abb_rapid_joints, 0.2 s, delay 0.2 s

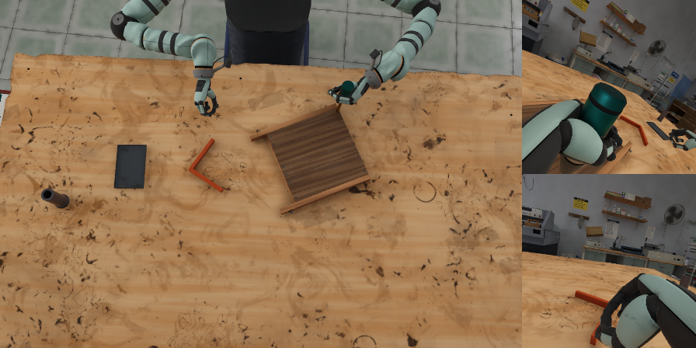R joints 71 65 -44 130 49 -96 144, 615 -154 104, 52 42 -74, 81 -50 29, 0, tips 15 33 90, 16 42 91, 5 37 58. L joints 36 78 -3 113 -67 44 -150, 552 208 170, -11 -96 -27, -99 10 5, 0, tips 13 -41 100, 19 -39 101, 4 -30 97. Torso joints 83. Base. Camera 1153 14 1466, -25 -1 -97, -5 100 1
T_ROB_R: MoveAbsJ [71.1,65.4,-44.1,129.6,49.4,-96.3,143.9], vmax, fine, tool0;
T_ROB_R: g_MoveTo 0.0;
T_ROB_R: Set_thumb [15.1,33.0,89.9];
T_ROB_R: Set_index [16.2,41.7,90.7];
T_ROB_R: Set_middle [5.4,36.9,57.9];
T_ROB_L: MoveAbsJ [36.1,77.8,-3.3,112.5,-67.5,43.5,-150.3], vmax, fine, tool0;
T_ROB_L: g_MoveTo 0.0;
T_ROB_L: Set_thumb [12.6,-41.5,100.0];
T_ROB_L: Set_index [18.8,-38.6,101.2];
T_ROB_L: Set_middle [4.1,-29.8,96.8];
Set_torso [82.6];
Set_base [0.0,0.0,0.0];

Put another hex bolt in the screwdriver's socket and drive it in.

T_ROB_R: MoveAbsJ [71.3,65.4,-44.1,129.5,49.5,-96.3,143.8], vmax, fine, tool0;
T_ROB_R: g_MoveTo 0.5;
T_ROB_R: Set_thumb [15.1,33.8,89.6];
T_ROB_R: Set_index [16.1,40.4,90.0];
T_ROB_R: Set_middle [5.3,37.0,58.3];
T_ROB_L: MoveAbsJ [35.8,77.4,-3.5,112.5,-67.4,43.5,-150.5], vmax, fine, tool0;
T_ROB_L: Set_thumb [21.9,-54.3,94.1];
T_ROB_L: Set_index [14.9,-25.8,93.4];
T_ROB_L: Set_middle [3.8,-26.8,94.9];
